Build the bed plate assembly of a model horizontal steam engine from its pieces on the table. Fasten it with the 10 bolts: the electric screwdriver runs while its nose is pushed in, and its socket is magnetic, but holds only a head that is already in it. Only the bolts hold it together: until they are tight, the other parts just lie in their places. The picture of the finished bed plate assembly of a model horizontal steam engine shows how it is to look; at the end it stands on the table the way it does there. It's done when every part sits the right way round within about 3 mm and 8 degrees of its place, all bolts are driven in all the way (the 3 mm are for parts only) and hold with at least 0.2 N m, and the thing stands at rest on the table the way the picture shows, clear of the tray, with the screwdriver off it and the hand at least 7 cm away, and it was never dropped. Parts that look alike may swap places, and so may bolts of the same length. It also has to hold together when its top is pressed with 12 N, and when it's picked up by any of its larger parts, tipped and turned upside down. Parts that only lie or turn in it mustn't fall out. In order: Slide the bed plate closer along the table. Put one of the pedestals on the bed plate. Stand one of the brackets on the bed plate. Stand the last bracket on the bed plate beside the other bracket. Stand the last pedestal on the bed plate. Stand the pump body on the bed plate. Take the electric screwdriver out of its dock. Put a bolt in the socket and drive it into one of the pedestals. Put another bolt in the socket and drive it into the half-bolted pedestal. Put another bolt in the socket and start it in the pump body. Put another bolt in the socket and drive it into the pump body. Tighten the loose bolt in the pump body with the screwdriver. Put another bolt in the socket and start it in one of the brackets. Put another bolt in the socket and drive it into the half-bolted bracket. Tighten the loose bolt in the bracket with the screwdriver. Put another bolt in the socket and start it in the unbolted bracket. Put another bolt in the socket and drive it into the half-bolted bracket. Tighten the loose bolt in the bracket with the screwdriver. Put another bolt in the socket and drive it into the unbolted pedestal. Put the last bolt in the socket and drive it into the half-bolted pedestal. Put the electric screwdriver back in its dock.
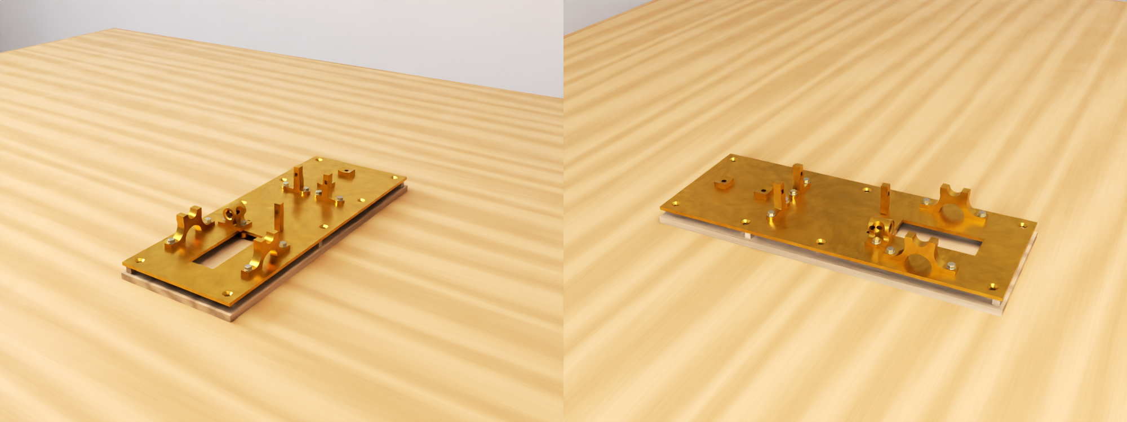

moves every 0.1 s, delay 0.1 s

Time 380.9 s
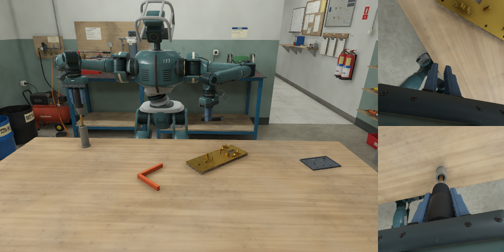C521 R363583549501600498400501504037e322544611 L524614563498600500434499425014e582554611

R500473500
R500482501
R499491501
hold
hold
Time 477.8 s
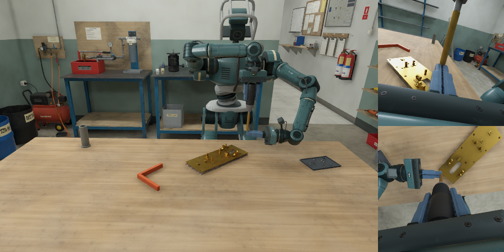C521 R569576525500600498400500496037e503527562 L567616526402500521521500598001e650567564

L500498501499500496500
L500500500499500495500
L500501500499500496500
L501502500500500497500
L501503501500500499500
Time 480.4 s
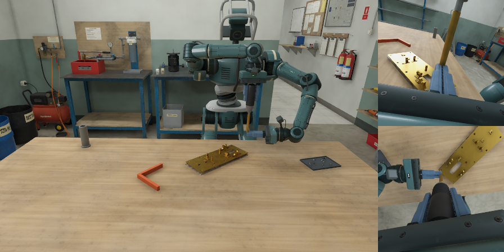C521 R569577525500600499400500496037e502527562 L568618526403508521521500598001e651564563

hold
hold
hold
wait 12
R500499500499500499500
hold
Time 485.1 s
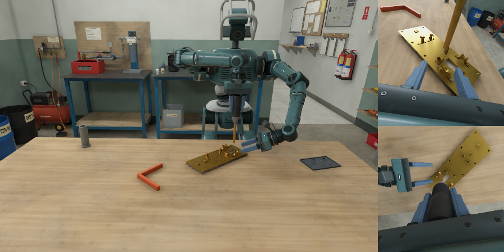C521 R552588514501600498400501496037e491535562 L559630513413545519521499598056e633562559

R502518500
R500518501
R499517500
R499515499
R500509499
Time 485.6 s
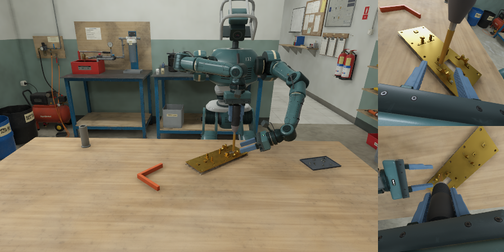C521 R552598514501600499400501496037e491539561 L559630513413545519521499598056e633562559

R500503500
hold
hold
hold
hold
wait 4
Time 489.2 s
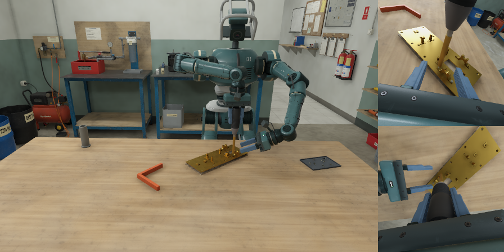C521 R552600514501600499400501496037e491540561 L559630513413545519521499598056e633562559

R500500501
R500501501
R500502501
R500502500
R500501500
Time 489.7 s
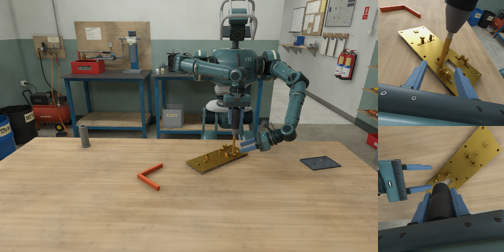C521 R552601514501600498400501496037e491540561 L559630513413545519521499598056e633562559

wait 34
R500499500
R500497500
R500495500
hold
hold
hold
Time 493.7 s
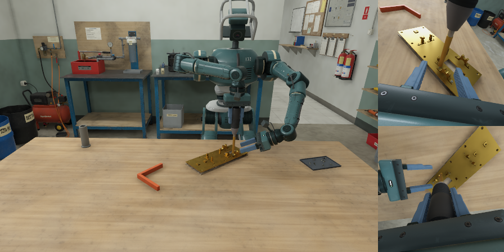C521 R552600514501600499400501496037e491540561 L559630513413545519521499598056e633562559

R500500501
R501501501
R500502500
R500502500
hold
R500501500
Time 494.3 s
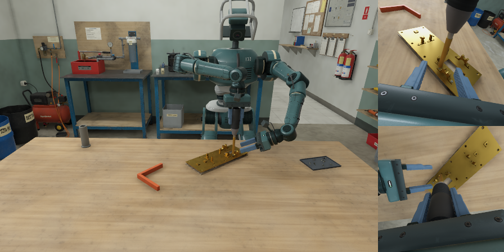C521 R552601514501600498400501496037e491540561 L559630513413545519521499598056e633562559

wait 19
R500501500
hold
hold
hold
hold
hold
hold
hold
hold
hold
hold
hold
R500498500
R500495500
R500495500
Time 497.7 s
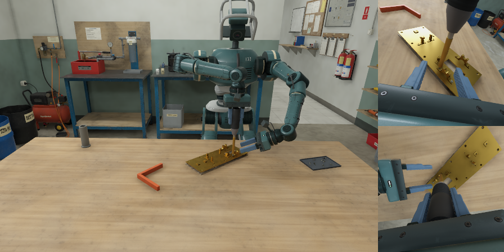C521 R552600514501600499400501496037e491540561 L559630513413545519521499598056e633562559

hold
hold
R500499499
R500501499
R500502500
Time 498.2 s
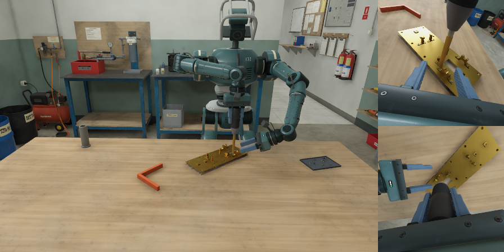C521 R552600514501600499400501496037e491540561 L559630513413545519521499598056e633562559

R500502500
R500501500
R500500500
hold
hold
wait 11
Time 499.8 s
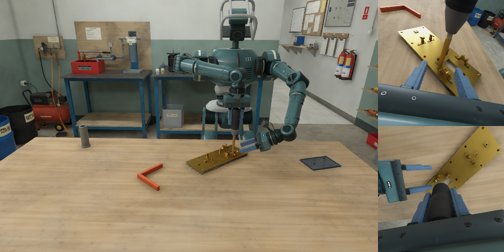C521 R552601514501600499400501496037e491541561 L559630513413545519521499598056e633562559

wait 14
R500500500
R501500500
R501500500
R501500500
hold
hold
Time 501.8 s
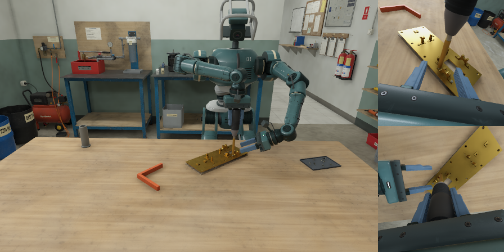C521 R552602514500600499400500496037e491541560 L559630513413545519521499598056e633562559

hold
hold
hold
hold
hold
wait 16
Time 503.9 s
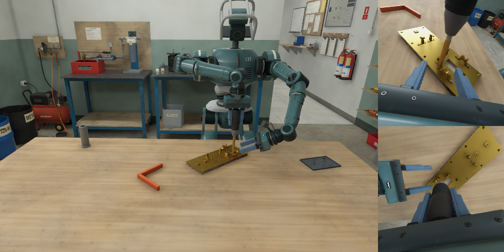C521 R552602514500600499400500496037e491541560 L559630513413545519521499598056e633562559

hold
hold
hold
hold
R501499501
R501500501
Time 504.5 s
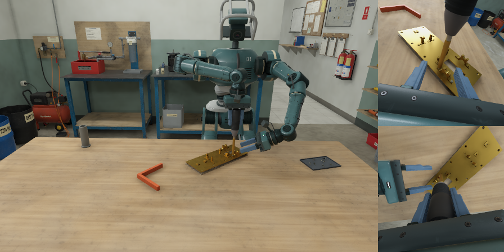C521 R552602514500600499400500496037e491541560 L559630513413545519521499598056e633562559

hold
R500500500
hold
hold
hold
hold
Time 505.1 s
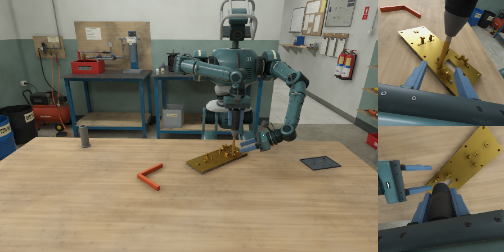C521 R552602514500600498400500496037e491541560 L559630513413545519521499598056e633562559

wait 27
R500501501
R500503501
R500505501500500499500
R500507500
R500506500
R500505500
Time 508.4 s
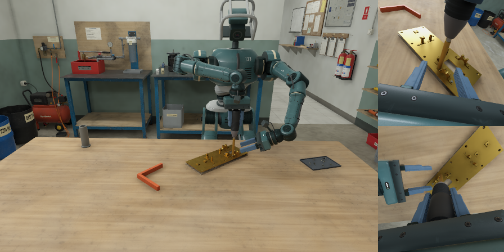C521 R552603514500600498400500496037e491542560 L559630513413545519521499598056e633562559

hold
hold
R500505500
hold
hold
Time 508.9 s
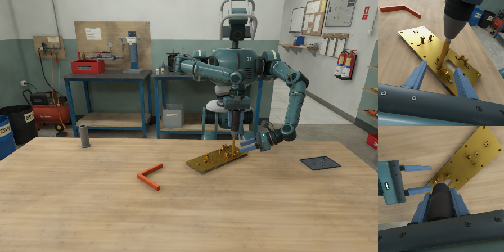C521 R552603514500600498400500496037e491542560 L559630513413545519521499598056e633562559

hold
hold
hold
hold
R501505500
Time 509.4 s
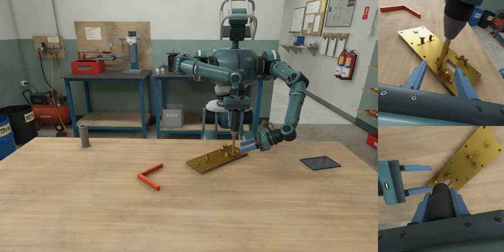C521 R552603514500600498400500496037e491542560 L559630513413545519521499598056e633562559

hold
hold
hold
hold
hold
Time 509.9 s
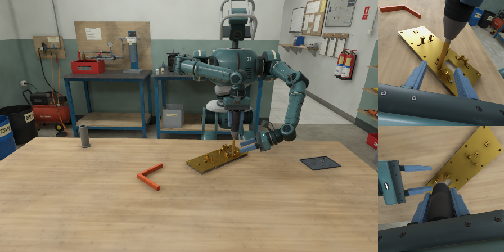C521 R552604514500600498400500496037e491542560 L559630513413545519521499598056e633562559

hold
hold
hold
R500504500
hold
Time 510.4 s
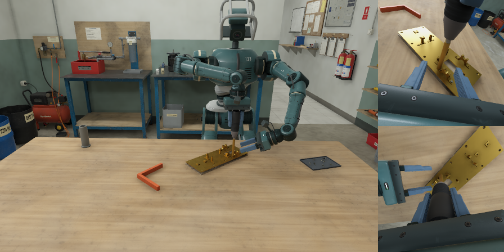C521 R552604514500600498400500496037e491542560 L559630513413545519521499598056e633562559

hold
hold
hold
hold
R500505500
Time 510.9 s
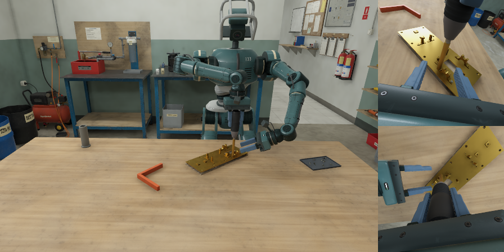C521 R552604514500600498400500496037e491542560 L559630513413545519521499598056e633562559

hold
R500504501
hold
hold
hold
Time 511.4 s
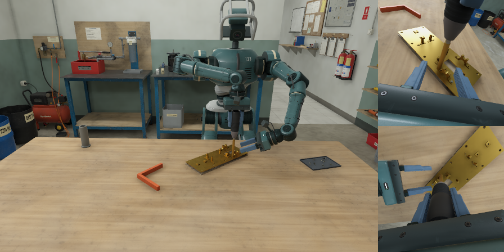C521 R552604514500600497400500496037e490542560 L559630513413545519521499598056e633562559

hold
R500505500
hold
hold
hold
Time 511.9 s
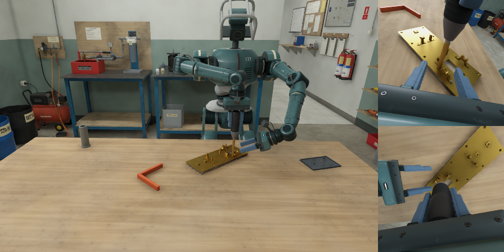C521 R552604514500600498400500496037e491542560 L559630513413545519521499598056e633562559

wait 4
R501503501
R501502500
R501500500
R500499500
R500498500
hold
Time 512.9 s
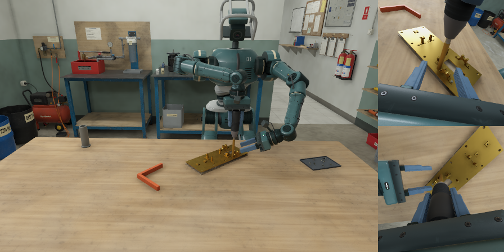C521 R552603514500600498400500496037e491542560 L559630513413545519521499598056e633562559

R501499500
hold
hold
hold
hold
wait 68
